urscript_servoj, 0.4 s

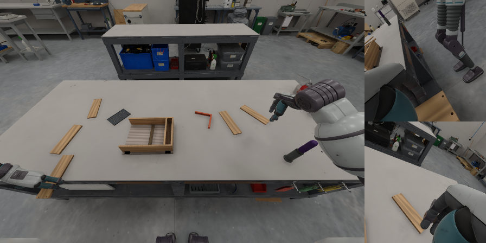R joints 27 56 0 123 31 -89 51, 617 -478 239, 5 -2 -100, 88 -47 5, 43, tips 21 27 153, 30 89 155, 5 90 154. L joints -21 67 24 84 110 -83 -114, 327 684 12, 0 -1 -100, -1 100 -1, 59, tips 21 -17 153, 30 -96 155, 6 -96 155. Torso joints 500. Base. Head 0 50. Camera 179 0 704, 64 0 -77, 0 -100 0
servoj([0.4742, 0.9844, 0.0056, 2.1451, 0.5474, -1.5559, 0.8868]) # right
rq_move(164) # right
set_thumb([0.021, 0.027, 0.153]) # right
set_index([0.030, 0.089, 0.155]) # right
set_middle([0.005, 0.090, 0.154]) # right
servoj([-0.3595, 1.1618, 0.4228, 1.4674, 1.9171, -1.4509, -1.9916]) # left
rq_move(129) # left
set_thumb([0.021, -0.017, 0.153]) # left
set_index([0.030, -0.096, 0.155]) # left
set_middle([0.006, -0.096, 0.155]) # left
set_torso([0.500])
set_base([0.000, 0.000, 0.0000])
set_head([-0.0006, 0.8744])

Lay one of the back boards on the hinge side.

set_thumb([0.021, 0.026, 0.153]) # right
rq_move(166) # left
set_thumb([0.022, -0.035, 0.151]) # left
set_index([0.030, -0.084, 0.153]) # left
set_middle([0.006, -0.089, 0.153]) # left
set_base([0.000, 0.000, 0.0002])
